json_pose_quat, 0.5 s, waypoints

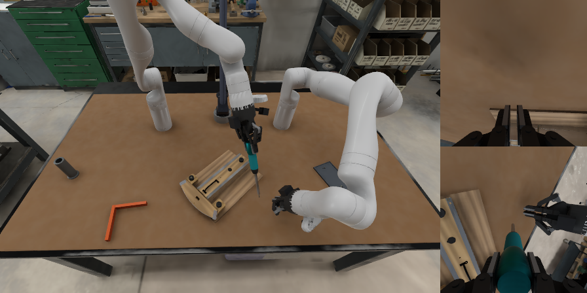R 428 83 248, 46 23 -86, 73 46 51, 34. L 556 191 84, -47 -20 -86, 57 -82 -11, 8. Camera 879 -33 772, -65 1 -76, 2 100 0
{"right": {"position": [0.428, 0.083, 0.248], "rotation": [0.150, 0.471, 0.841, 0.222], "gripper": 0.034}, "left": {"position": [0.556, 0.191, 0.084], "rotation": [0.024, 0.916, 0.302, -0.263], "gripper": 0.008}}

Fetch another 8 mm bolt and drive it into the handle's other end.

{"right": {"position": [0.512, 0.008, 0.292], "rotation": [0.032, 0.626, 0.773, 0.094], "gripper": 0.000}, "left": {"position": [0.530, 0.227, 0.086], "rotation": [-0.048, 0.793, 0.565, -0.222]}}
